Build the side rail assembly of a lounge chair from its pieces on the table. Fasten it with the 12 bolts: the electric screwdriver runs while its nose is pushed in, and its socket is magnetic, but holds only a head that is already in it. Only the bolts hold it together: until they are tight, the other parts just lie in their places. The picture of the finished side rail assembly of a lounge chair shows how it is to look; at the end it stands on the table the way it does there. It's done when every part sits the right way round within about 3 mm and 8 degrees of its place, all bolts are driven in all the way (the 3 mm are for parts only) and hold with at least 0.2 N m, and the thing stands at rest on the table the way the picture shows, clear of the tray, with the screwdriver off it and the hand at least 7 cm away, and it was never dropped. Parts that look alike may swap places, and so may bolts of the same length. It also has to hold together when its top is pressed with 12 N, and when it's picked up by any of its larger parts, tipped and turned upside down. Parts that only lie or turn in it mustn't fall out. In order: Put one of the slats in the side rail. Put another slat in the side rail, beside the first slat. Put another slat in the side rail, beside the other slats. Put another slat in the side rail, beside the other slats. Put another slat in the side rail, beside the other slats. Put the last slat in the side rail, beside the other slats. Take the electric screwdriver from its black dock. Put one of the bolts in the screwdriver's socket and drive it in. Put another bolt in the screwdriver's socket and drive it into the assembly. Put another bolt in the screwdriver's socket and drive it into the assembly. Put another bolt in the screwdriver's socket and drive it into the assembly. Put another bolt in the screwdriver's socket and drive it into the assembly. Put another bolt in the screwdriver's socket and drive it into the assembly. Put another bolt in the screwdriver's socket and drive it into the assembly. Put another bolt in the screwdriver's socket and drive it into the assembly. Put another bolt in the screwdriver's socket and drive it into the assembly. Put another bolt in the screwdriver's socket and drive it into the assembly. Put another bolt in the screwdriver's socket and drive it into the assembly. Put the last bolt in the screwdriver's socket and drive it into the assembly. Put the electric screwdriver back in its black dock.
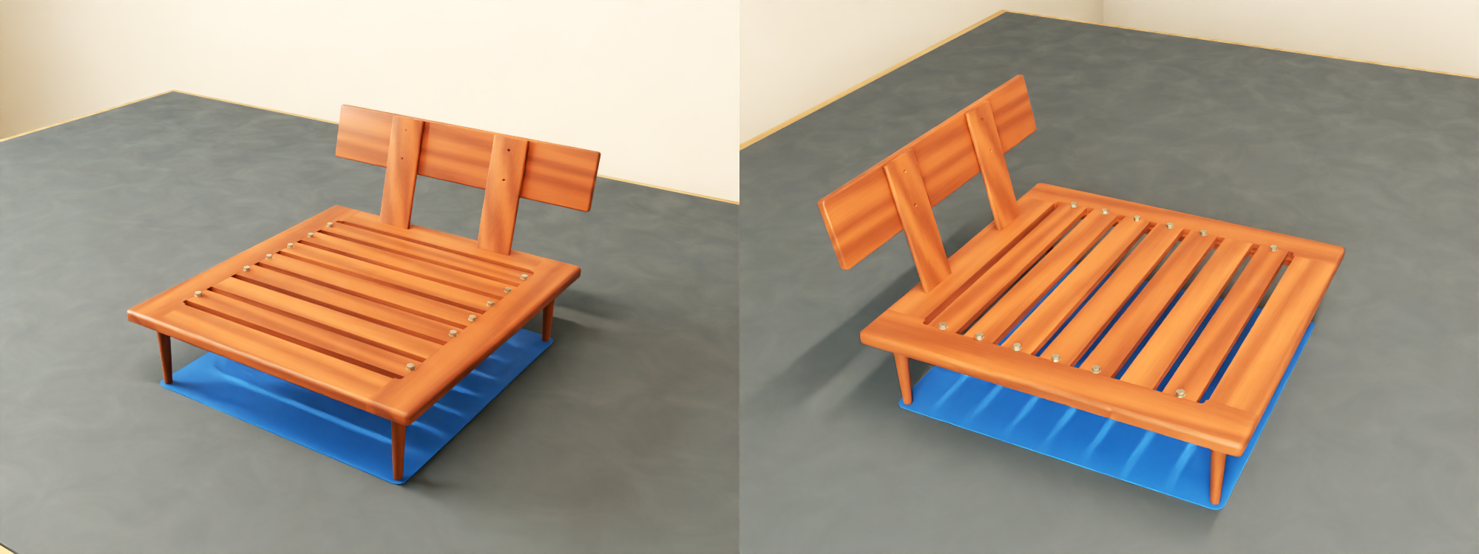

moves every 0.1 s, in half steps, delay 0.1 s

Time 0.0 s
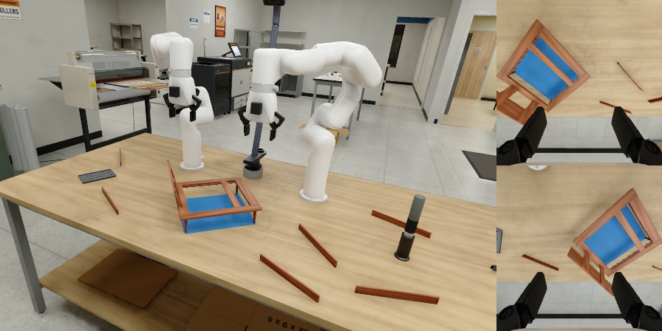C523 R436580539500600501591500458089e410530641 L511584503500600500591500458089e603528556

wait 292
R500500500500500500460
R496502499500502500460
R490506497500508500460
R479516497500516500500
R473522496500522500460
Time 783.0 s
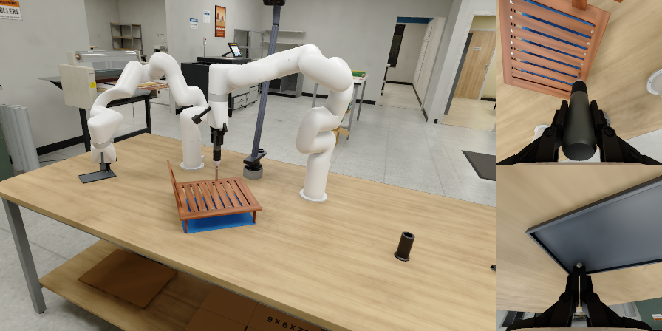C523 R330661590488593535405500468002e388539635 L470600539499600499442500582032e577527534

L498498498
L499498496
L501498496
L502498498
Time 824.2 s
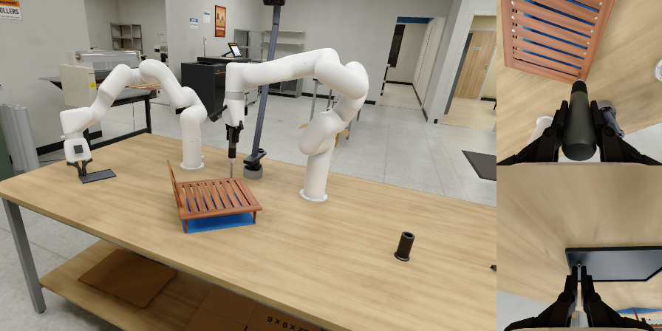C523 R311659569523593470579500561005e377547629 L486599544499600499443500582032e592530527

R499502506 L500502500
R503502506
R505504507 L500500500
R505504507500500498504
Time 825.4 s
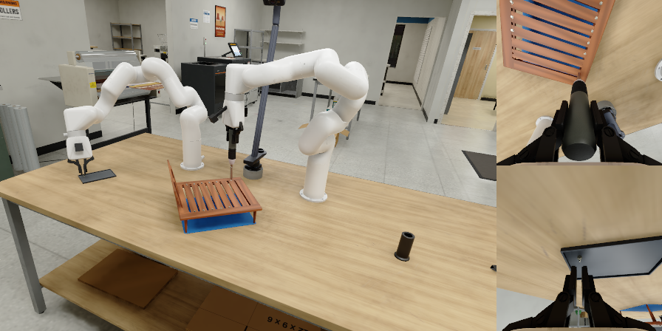C523 R312657570518593467588500548007e381544629 L486600544499600499443500582032e592530527

hold
hold
hold
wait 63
R500502500500496500500
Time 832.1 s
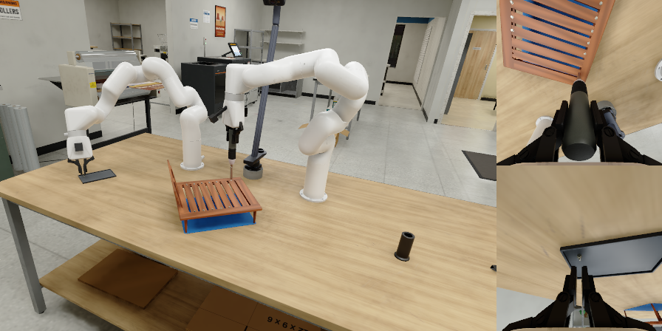C523 R311657570517593467589500546007e381543629 L486600544499600499443500582032e592530527

R500506502500492500500 L498498500
R500510502500492500500
R500512502500492500500 L498498498
R500512502
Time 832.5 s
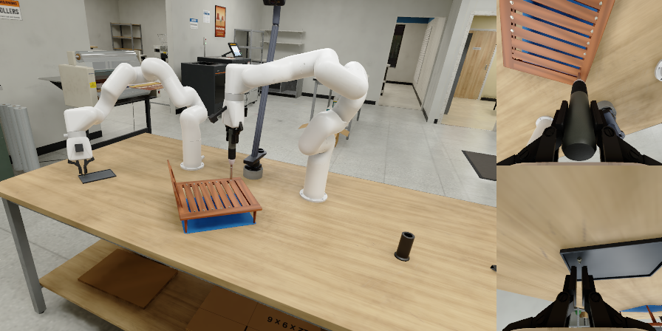C523 R312659570519593468587500550007e380544630 L486600544499600499443500582032e591530527

R500510502
R498506500 L498498500
R500506500
L500498500
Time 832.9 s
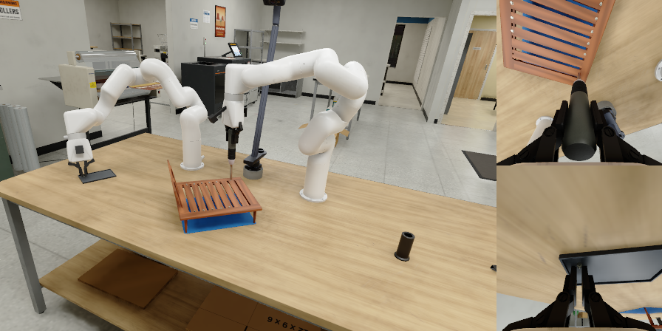C523 R311661571520593468586500551007e379546630 L485600544499600499443501582032e591530527

hold
L500500500
hold
L500502500
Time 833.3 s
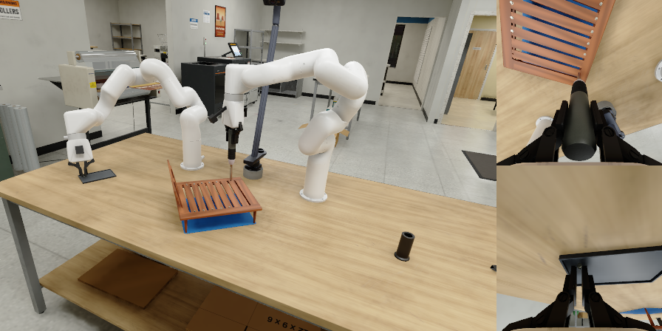C523 R311661571519593468586500551007e379546630 L485600544499600499443500582032e591530527

L502502500
L500502498
L497504496
L499504496
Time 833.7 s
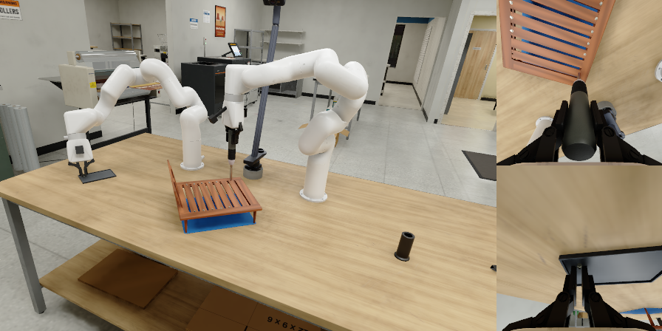C523 R311661571519593468586500551007e379546630 L485600543499600499443500582032e591530527

L504504497
L504502501
L504502503
L501502506
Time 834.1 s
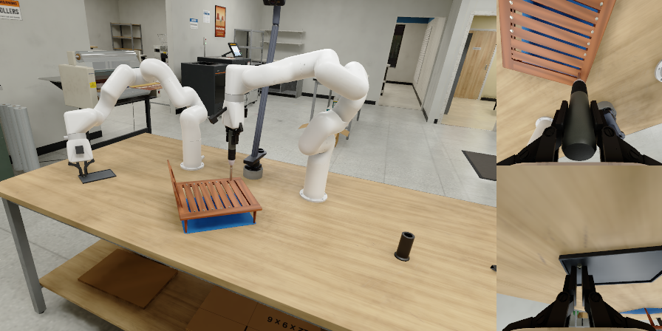C523 R311661571519593468586500551007e379546630 L486600543498600499442500582032e592530526

L499502504
L496502503
L496502501
L496502497
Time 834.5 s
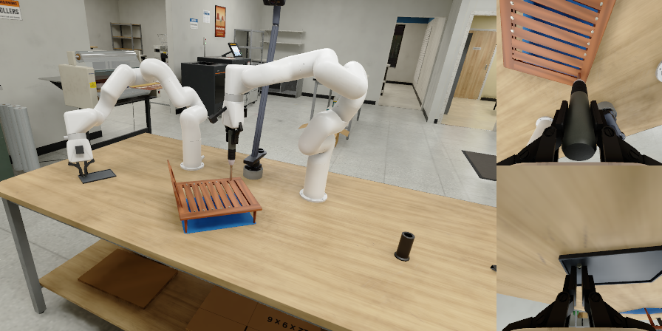C523 R311661571519593468586500551007e379546630 L485601544499600498443501582032e591530527

L499502496
L501502496
L504502497
L504502499
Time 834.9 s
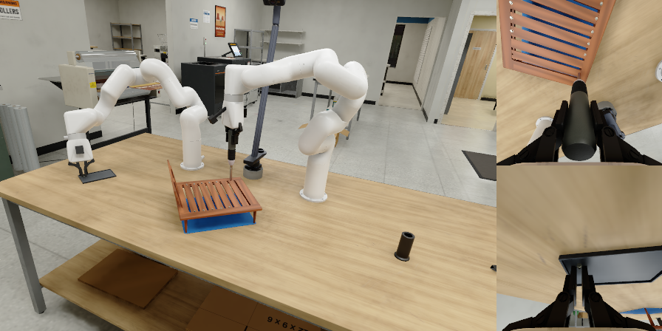C523 R312661571519593468586500551007e379546630 L485601543499600499443500582032e591530527

L504502501
L500502502
L498504500
hold
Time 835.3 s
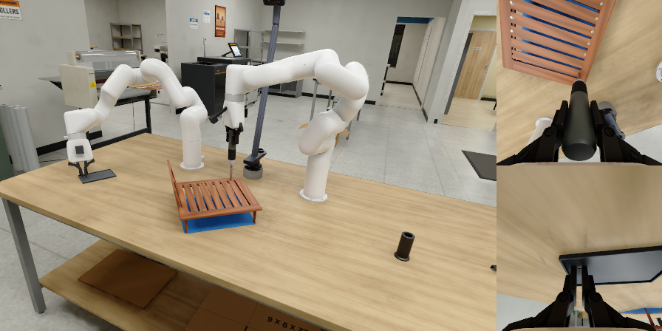C523 R312661571519593468586500551007e379546630 L486601543498600499443500582032e592531526

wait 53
L500504500
R500500500 L500506500
hold
R500498500 L500508500
R502498500 L500510500
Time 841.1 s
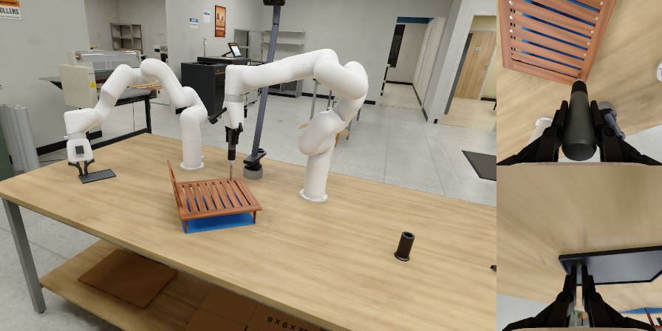C523 R312661571519593468586500551007e379546630 L485601543499600499443500582032e591530527

R500500498 L502510500
R500502498 L502510500
R500502498 L502510500
L502510500
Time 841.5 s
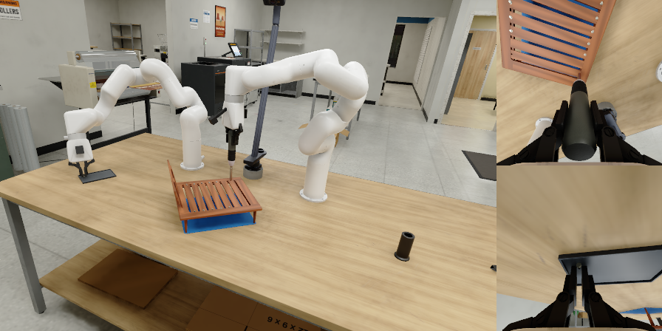C523 R312661570519593468586500551007e379546630 L486601543499600499443500582032e591530527

hold
hold
hold
L502510500
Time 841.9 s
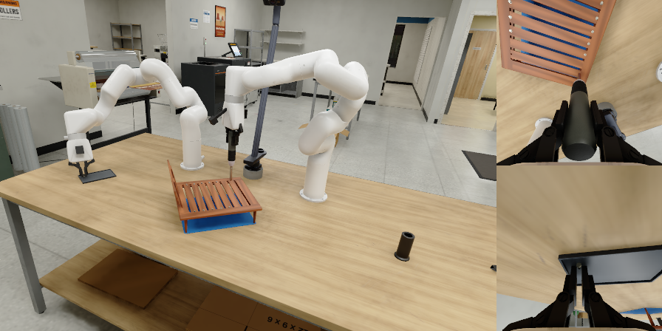C523 R312661570519593468586500551007e379546630 L486602543498600499442500582032e591530526

hold
hold
hold
hold
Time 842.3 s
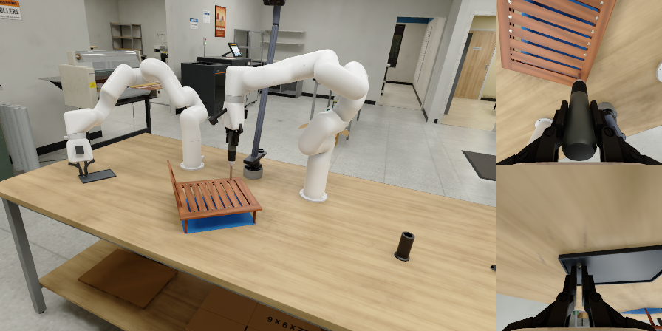C523 R312661570519593468586500551007e379546630 L486602543498600499442500582032e591530526

hold
hold
hold
hold
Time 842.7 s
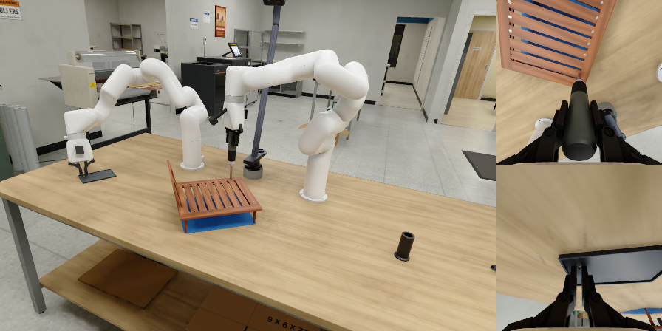C523 R312661570519593468586500551007e379546630 L486602543498600499442500582032e591530526

hold
L500508500
hold
hold
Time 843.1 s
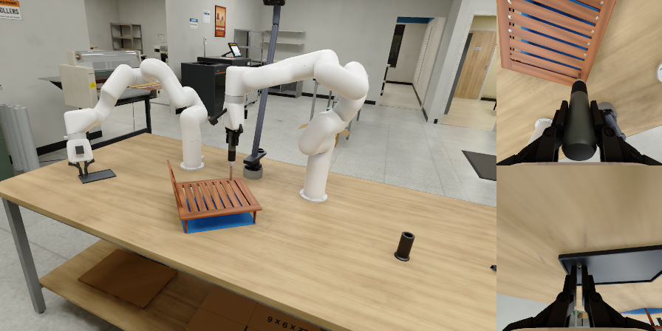C523 R312661570519593468586500551007e379546630 L486602543498600499442500582032e591530526

L500510500
hold
hold
hold
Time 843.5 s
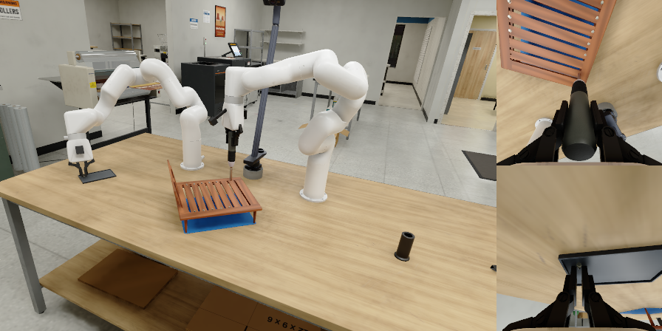C523 R312661570519593468586500551007e379546630 L485602543499600499442500582032e591530527

L502508500
hold
hold
hold
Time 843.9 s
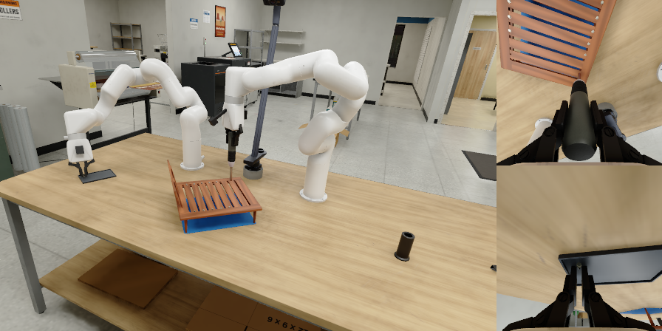C523 R312661570519593468586500551007e379546630 L486602543498600499442500582032e591530527

hold
hold
L500508502500502500500
hold
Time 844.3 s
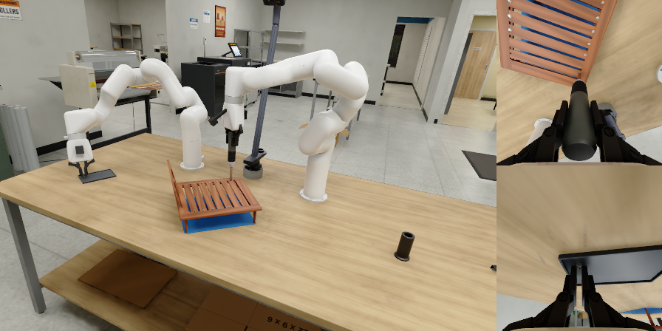C523 R312661570519593468586500551007e379546630 L486602543499600499442500582032e591530527

L500510502
hold
hold
hold
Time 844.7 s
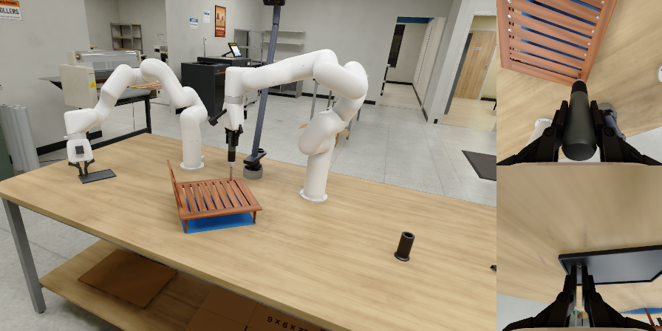C523 R312661570519593468586500551007e379546630 L485603544499600498442501582032e591530527

hold
L502510500
hold
hold
L502512502
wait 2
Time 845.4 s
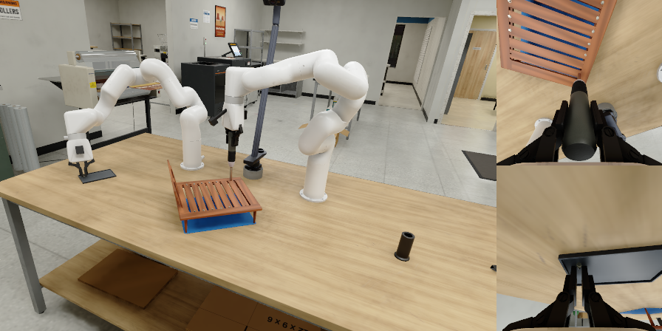C523 R312661570519593468586500551007e379546630 L486603544499600498442501582032e591530527

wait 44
R500502500500500500495
L502510500
L502508500
R500502500500500500495 L502504500
R500496500 L500498500
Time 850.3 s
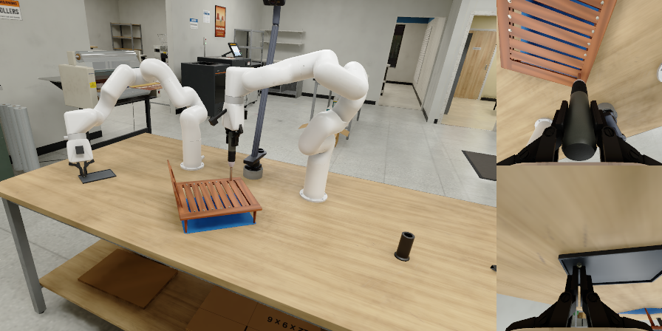C523 R312661570519593468586500551003e379546630 L486603544498600498442500582032e591530526

L498488500
R498502500 L496478499
L491464491502498502500
R500502500 L480448485504496503500
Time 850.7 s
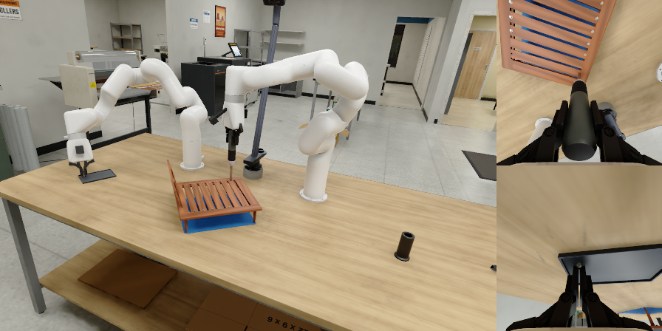C523 R312661570519593468586500551002e379546630 L486601543498600499442500582032e591531526

L473448477507494505500e489494511
R500500500 L466444470507490507500
R500494500 L455444462510484511500
R500488500 L444446455512482515500
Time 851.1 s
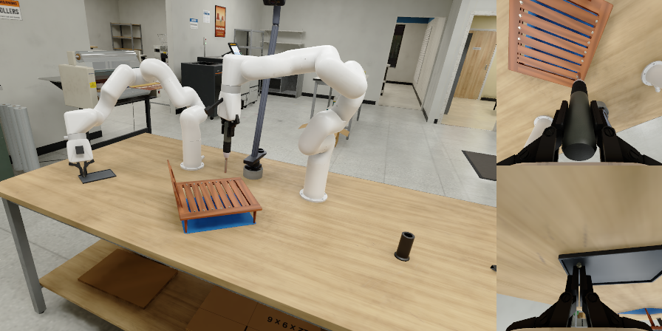C523 R312661570519593468586500551002e379546630 L480590539495600503438495579032e590530528

R498480500 L435450448515480518500
R498474500500498500500 L432458443515478520500
R502466498500494500500e515486492 L425464437515474522500e468492520
R507464493502488500500 L421470440515474524500
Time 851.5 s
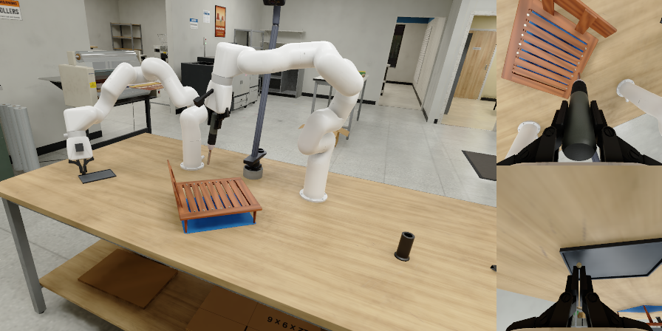C523 R312657571519593468586500552002e380544630 L467580528482598511429479567032e584528530

R515466488504476501500 L417472440513474524500
R520470483507464505500 L413468435512474527500
R531476474509452507500 L413468437510476527500e452502504
R538482465509442509500 L417476438506476527500
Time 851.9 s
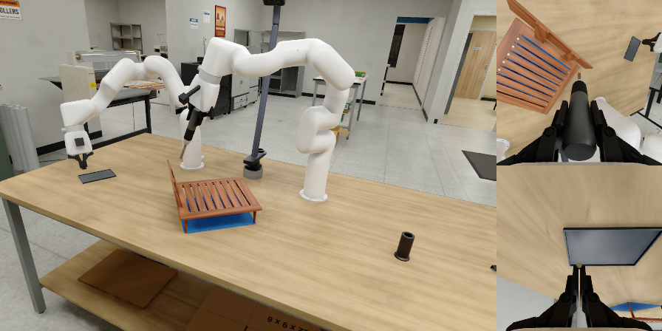C523 R314650568522594474576500565002e384541628 L449574515463591517423460550032e573527536

R543486460510432513500 L424498442505476524500
R543486460508426515500e516488472 L430514457507478521500
R545488458506422515500 L437532468505482520500
R545490458504422518500 L446542473502486518500
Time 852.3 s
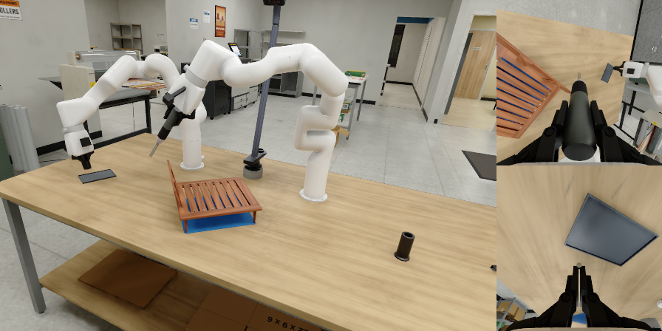C523 R323646560521597491535501594002e386539623 L433572503446583513424445534032e567531527

R541492458500422518500 L456552486502492512500
R540490454498424518500e528482484 L467550494501494508500
R540488454496424517500 L476542501501496506500
R544486452492422517500 L484530504
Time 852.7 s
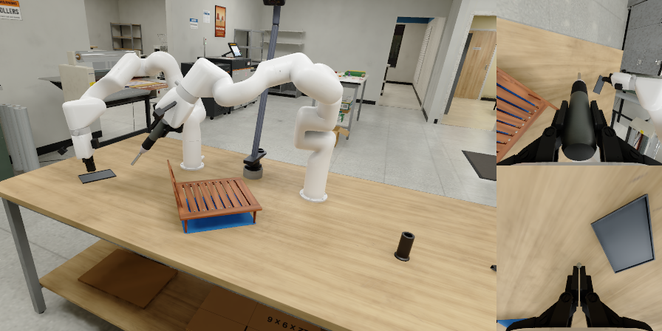C523 R332644551510600502476500597002e392535619 L423582498438578510426438527032e562535521

R543490456490422515500 L491518505
R542490454488424514500e528486500 L495508505
R543492456487424510500 L496504501
R543492456485424508500
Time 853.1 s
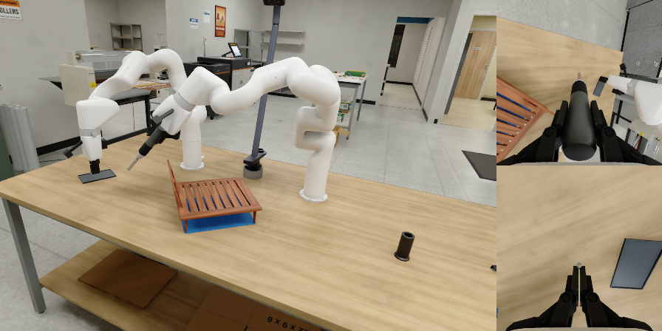C523 R342642540497600497425500567002e398532619 L420587498437577509427437526032e560536519

R541494456483424506500
R544492450480422505500e483508524
R546490451482422500500
R546488453482422498500
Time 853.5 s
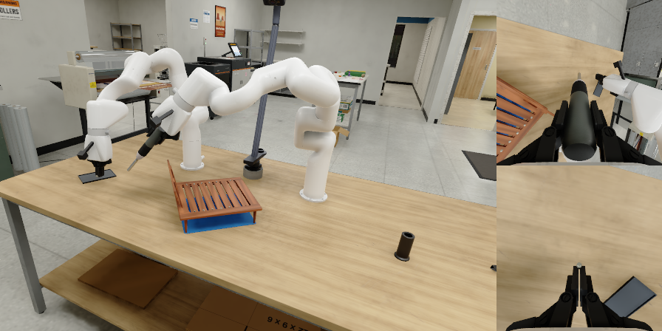C523 R352640530498599483401500514002e398532622 L420587498437577509427437527032e559536519

R547490457483424496500
R547490455483422494500
R546490453483420490500
R545490458486424488500
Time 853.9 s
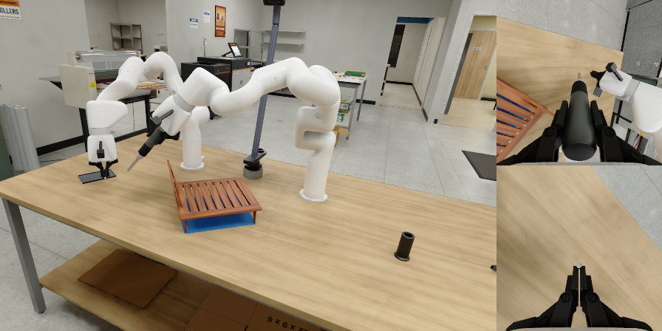C523 R362637520513595473410500456002e385540630 L420587498437577509427437527032e560536519

R547488459488424487500
R547488459490426487500
R541488462494438487500
R540484464496446486500
